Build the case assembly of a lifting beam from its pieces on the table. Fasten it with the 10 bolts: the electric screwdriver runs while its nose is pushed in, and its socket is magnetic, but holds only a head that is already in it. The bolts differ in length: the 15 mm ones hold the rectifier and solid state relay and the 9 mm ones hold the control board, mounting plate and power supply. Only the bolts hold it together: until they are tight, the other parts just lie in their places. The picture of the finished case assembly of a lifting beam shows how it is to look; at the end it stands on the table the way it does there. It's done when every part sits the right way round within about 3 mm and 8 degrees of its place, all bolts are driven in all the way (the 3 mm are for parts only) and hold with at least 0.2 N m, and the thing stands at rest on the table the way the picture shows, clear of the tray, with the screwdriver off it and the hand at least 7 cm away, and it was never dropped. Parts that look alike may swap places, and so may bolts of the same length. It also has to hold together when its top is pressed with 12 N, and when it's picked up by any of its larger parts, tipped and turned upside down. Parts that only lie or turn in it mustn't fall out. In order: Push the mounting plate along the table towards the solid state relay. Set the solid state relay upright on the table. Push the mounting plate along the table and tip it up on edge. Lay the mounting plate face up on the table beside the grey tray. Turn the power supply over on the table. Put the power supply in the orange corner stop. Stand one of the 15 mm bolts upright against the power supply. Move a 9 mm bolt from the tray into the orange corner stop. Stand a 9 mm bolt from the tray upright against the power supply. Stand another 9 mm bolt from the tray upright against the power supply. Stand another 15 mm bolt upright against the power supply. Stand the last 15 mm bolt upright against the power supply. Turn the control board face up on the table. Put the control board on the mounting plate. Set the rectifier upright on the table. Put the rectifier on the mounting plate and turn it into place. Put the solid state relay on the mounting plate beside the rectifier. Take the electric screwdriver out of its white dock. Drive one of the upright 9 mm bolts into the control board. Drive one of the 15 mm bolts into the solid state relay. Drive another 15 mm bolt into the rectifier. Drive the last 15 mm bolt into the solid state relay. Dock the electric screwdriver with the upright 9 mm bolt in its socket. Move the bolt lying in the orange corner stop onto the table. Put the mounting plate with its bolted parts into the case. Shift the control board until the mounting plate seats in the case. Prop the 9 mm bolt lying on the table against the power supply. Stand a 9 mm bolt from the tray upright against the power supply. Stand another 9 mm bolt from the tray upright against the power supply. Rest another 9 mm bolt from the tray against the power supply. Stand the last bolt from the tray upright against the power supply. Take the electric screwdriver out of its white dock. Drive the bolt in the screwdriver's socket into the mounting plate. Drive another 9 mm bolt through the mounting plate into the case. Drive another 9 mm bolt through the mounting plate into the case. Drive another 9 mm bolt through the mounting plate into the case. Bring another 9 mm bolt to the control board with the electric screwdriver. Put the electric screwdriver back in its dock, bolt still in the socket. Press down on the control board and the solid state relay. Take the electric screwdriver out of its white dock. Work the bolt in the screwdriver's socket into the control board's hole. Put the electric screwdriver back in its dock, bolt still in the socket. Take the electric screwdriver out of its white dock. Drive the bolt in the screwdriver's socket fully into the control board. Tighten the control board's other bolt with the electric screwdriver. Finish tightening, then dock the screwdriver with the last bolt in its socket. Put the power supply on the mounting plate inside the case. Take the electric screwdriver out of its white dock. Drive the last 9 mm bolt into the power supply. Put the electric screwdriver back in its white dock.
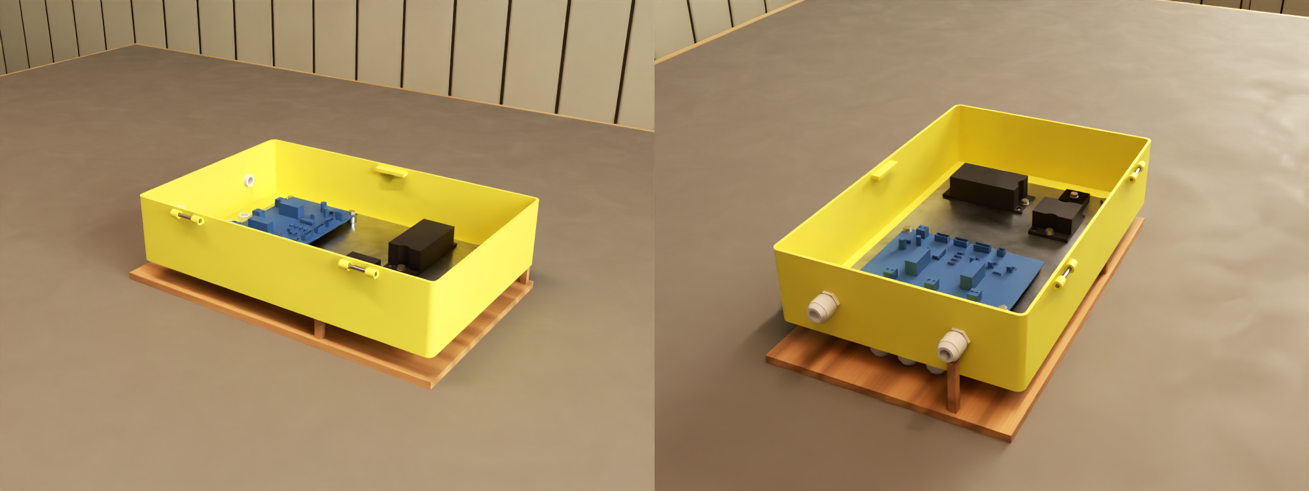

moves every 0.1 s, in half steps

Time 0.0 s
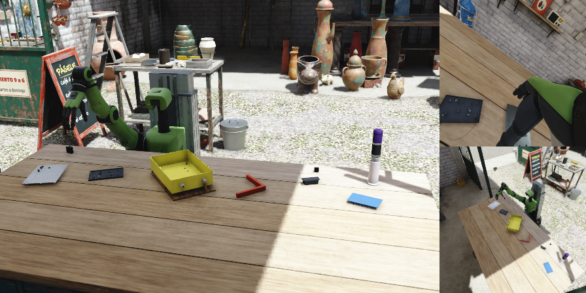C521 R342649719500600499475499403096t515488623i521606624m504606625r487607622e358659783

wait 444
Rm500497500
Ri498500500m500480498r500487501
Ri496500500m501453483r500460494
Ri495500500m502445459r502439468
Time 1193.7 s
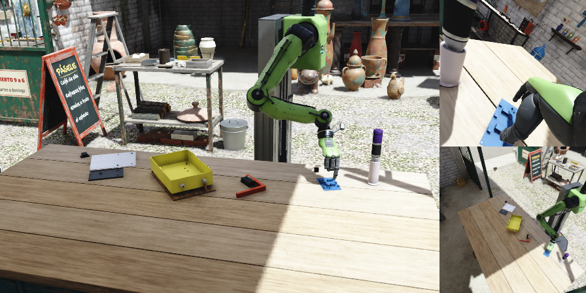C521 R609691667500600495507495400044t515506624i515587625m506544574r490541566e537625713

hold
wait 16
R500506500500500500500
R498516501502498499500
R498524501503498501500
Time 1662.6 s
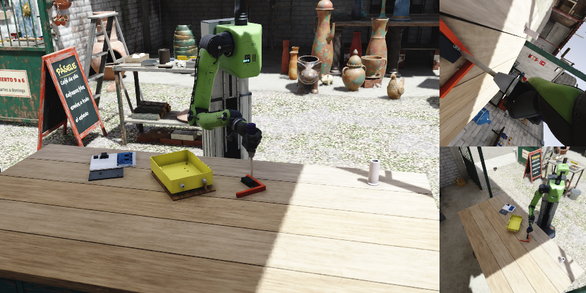C521 R524658657481513403597515483000t537566601i519535572m505534571r491530567e470660767

hold
hold
Rt497505498
Ri502508484
hold
hold
hold
Rm500511484
hold
hold
Ri503508484
hold
hold
hold
Rm501511485
Rt497506496
hold
hold
hold
Rt498505497m500511485
hold
hold
Rm499511485
Ri502509484
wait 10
Rm500511485
hold
hold
Rt497505498
hold
hold
hold
Ri501509484
hold
hold
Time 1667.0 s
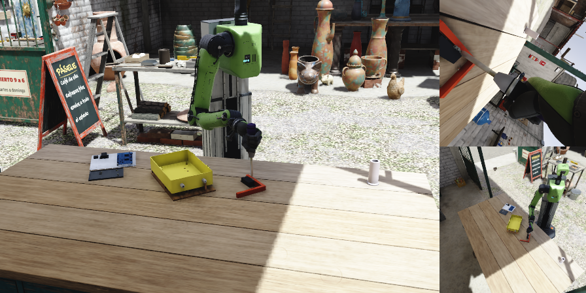C521 R524658658481514403597515483000t536565602i519535572m505534571r491530567e470660767

hold
Rt497505496
hold
Ri502509484
hold
hold
Rt497505498
hold
hold
R502500504i503509485
R503502505
R503504507500498500500
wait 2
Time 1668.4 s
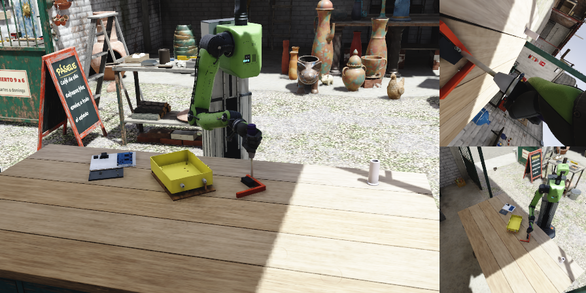C521 R525659658481513403597515483000t536565602i520535572m505534571r491530567e471661767

R502502504t498505497m501511485
R500506504
R500508504
R500506504
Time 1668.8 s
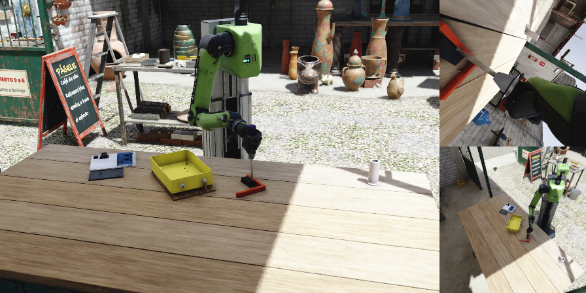C521 R525660658481513403598515483000t537565602i520535572m506534571r491530567e470661768

hold
Rm500511485
hold
hold
hold
Ri502508484m499511484
R502500504
hold
Rt498506497
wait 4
Rt497506496m500511485
hold
hold
hold
R500502504
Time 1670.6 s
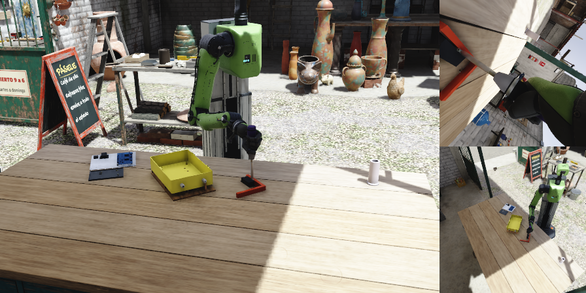C521 R525661658482513403598515483000t537565601i520535572m505534571r491530567e471661768

R499502503
R498502501
R500500500
R500502500
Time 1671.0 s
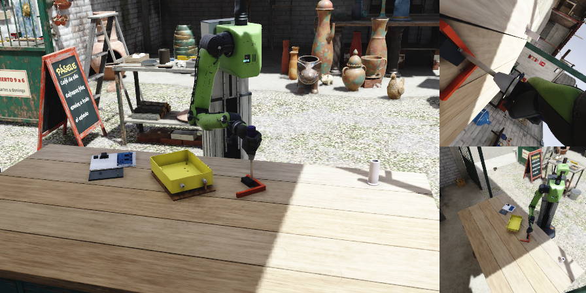C521 R524661658481513403598515483000t537565601i520535572m505534571r491530567e470661768

R500502500
R499504498
hold
R501506497
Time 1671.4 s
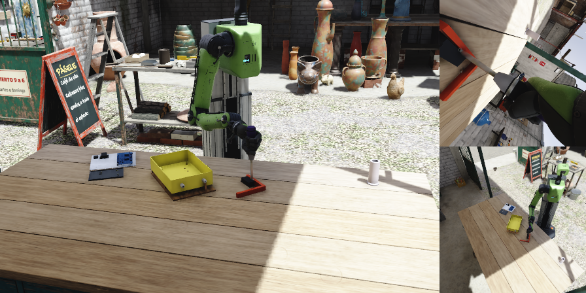C521 R524661658481513403597515483000t537565601i520535572m505534571r491530567e471661768

R501506497t497505497
Ri501509484
R499506498
R498506496
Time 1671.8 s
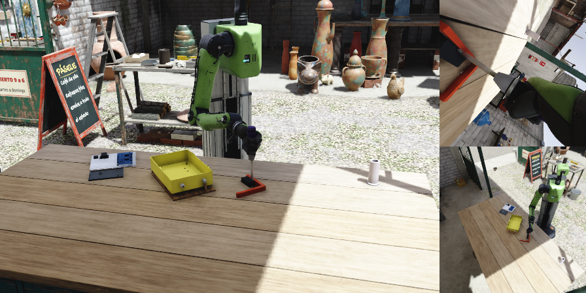C521 R525662658481513403597515483000t536565601i519535572m505534571r491530567e471661768

hold
R499502498
R500502500t497505498i502508484
R503500501
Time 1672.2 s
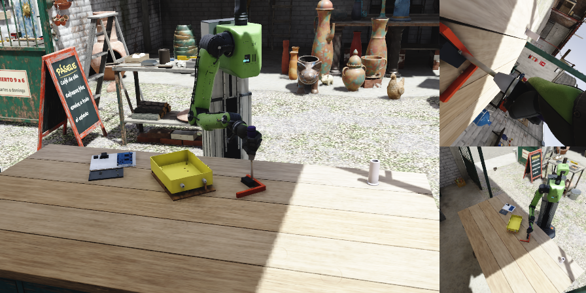C521 R525662658481514403598514483000t536565602i519535572m505534571r491530567e471661768

R502498499
R499496498
R499492498m501511485
R499480498i503508484
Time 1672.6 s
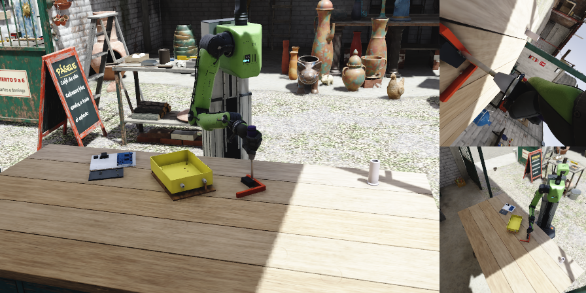C521 R525661658481514403597515483000t536565602i519535572m506534571r491530567e471661768

R500468500
R501468502500500500500
R501474502
R501484502t498506496
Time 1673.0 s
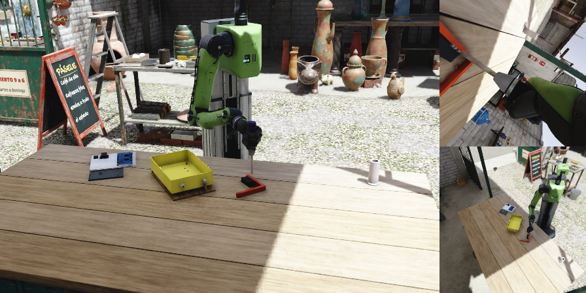C521 R525656658481513403597515483000t536565602i520535572m506534571r491530567e470660766

Rm500511485
R499498503502500499500
hold
hold
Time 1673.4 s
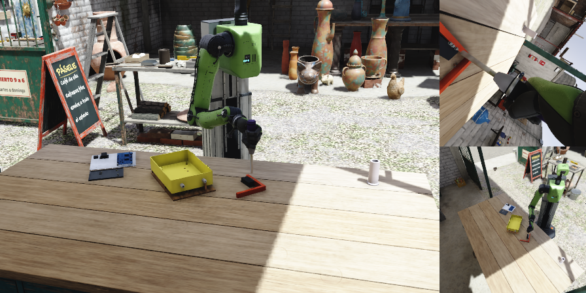C521 R524655658481513403597515483000t537565602i520535572m505534571r491530567e470660766

R502500504m499511485
hold
hold
hold
hold
Ri502508484
hold
hold
hold
hold
Rm500511485
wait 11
Rr498513484
hold
hold
hold
Rt497505497i501508484
hold
hold
hold
hold
Rm501511485
Ri502508484r499513484
hold
hold
hold
hold
Rm500511485
Rt497505498
hold
hold
hold
hold
Ri503508484m499511485
hold
Rt497506496
hold
hold
hold
hold
hold
Rt498505497m500511485
hold
hold
hold
hold
Rr499513484
Ri502508484
hold
hold
hold
hold
hold
hold
hold
Rm501511485
hold
hold
hold
R502502504
R502504504m500511485
